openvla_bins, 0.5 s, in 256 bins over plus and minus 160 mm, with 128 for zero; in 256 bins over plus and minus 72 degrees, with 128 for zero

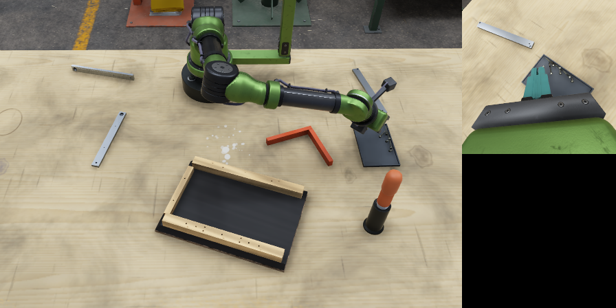R 377 -88 1278, 44 9 89, 75 51 -42, 2. Camera 983, 0 -64 -77

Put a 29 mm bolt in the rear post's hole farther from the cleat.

65 132 76 97 103 135 0
